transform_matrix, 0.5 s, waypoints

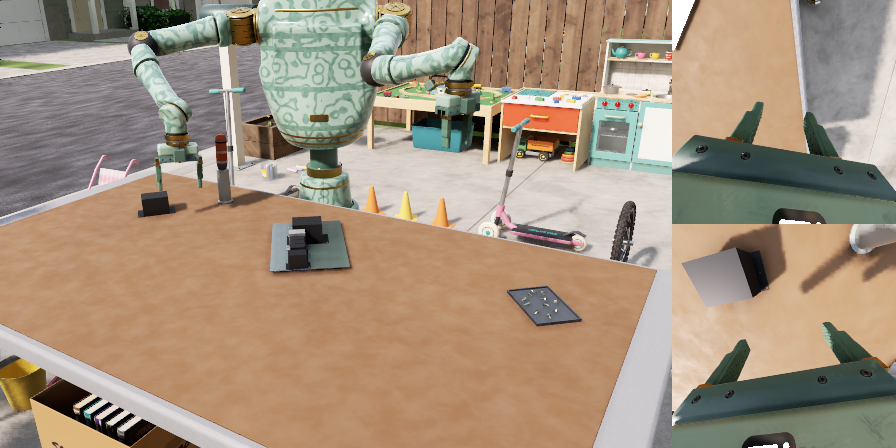R 385 -398 104, 5 -4 -100, -37 93 -6, 102. L 541 377 263, 1 -1 -100, -60 80 -1, 56. Base. Camera 2100 152 662, -93 -5 -37, -4 100 -3
right matrix: -0.930 -0.365 0.051 0.385 -0.367 0.929 -0.043 -0.398 -0.032 -0.059 -0.998 0.104; gripper: 0.102
left matrix: -0.801 -0.599 0.005 0.541 -0.599 0.801 -0.006 0.377 -0.001 -0.008 -1.000 0.263; gripper: 0.056
base: 0.000 0.000 0.000

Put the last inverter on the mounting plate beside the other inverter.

right matrix: -0.939 -0.343 -0.004 0.333 -0.343 0.939 0.000 -0.498 0.004 0.001 -1.000 0.087
left matrix: -0.801 -0.599 0.006 0.541 -0.599 0.801 -0.005 0.377 -0.001 -0.007 -1.000 0.263
